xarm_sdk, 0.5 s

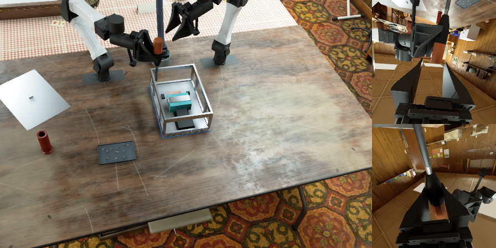R 275 -97 1034, 57 82 -1, -82 57 0, 34. L 246 -34 1119, 25 -91 -32, 96 27 0, 50. Camera 1401 -410 2071, -58 25 -78, 29 95 9
right.set_servo_cartesian([274.9, -96.6, 1034.0, 175.5, 89.6, -129.0])
right.set_gripper_position(385)
left.set_servo_cartesian([245.7, -33.9, 1119.5, 179.7, 71.1, 105.2])
left.set_gripper_position(572)

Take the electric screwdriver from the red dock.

right.set_servo_cartesian([259.1, -79.0, 1036.4, 123.3, 89.5, -176.5])
right.set_gripper_position(272)
left.set_servo_cartesian([245.8, -33.9, 1119.4, 179.7, 71.1, 105.2])
left.set_gripper_position(577)
